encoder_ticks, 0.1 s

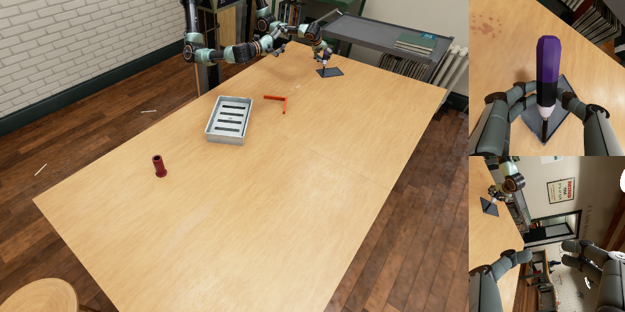R joints 19 24 93 108 -69 -60, 584 -155 364, 35 94 4, 11 -8 99, 40, tips 0 -29 129, 12 28 131, -12 28 131. L joints 18 1 83 -32 -84 -163, 576 368 71, 26 53 -80, 89 19 42, 24, tips 0 21 145, 12 -21 146, -12 -21 146. Torso joints 739. Base. Camera 1195 -1230 877, -45 52 -72, 76 65 -1
2269,2323,3106,3278,1262,1370,40,0,-29,129,12,28,131,-12,28,131,2251,2056,2989,1683,1096,198,24,0,21,145,12,-21,146,-12,-21,146,739,0,0,2048

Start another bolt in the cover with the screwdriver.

2269,2323,3106,3279,1262,1369,41,0,-29,129,12,28,130,-12,28,131,2316,2066,2921,1719,1016,202,10,0,-2,136,12,-3,139,-12,-3,139,740,0,0,2048
